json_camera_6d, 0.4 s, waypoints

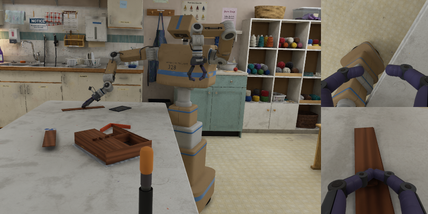R -577 -7 2111, -78 62 -11, -31 -23 92, 0, tips 0 -7 143, 0 3 142. L 219 -156 1696, 2 98 22, -86 13 -49, 32, tips 0 25 131, 0 -24 131. Base. Camera 506, 3 -97 -23
{"right": {"position": [-0.577, -0.007, 2.111], "rotation": [-0.546, -0.753, -0.367, -0.310, -0.226, 0.924], "gripper": 0.000, "thumb": [0.000, -0.007, 0.143], "index": [0.000, 0.003, 0.142]}, "left": {"position": [0.219, -0.156, 1.696], "rotation": [0.507, 0.177, -0.843, -0.861, 0.126, -0.492], "gripper": 0.032, "thumb": [0.000, 0.025, 0.131], "index": [0.000, -0.024, 0.131]}, "base": [0.000, 0.000, 0.000]}

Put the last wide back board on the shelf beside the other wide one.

{"right": {"position": [-0.546, -0.010, 2.128], "rotation": [-0.546, -0.753, -0.368, -0.311, -0.226, 0.923], "gripper": 0.000, "thumb": [0.000, 0.015, 0.130], "index": [0.000, -0.027, 0.122]}, "left": {"position": [0.220, -0.156, 1.696], "rotation": [0.508, 0.179, -0.843, -0.861, 0.126, -0.492], "gripper": 0.033, "thumb": [0.000, 0.025, 0.131], "index": [0.000, -0.024, 0.131]}, "base": [-0.001, 0.000, 0.000]}
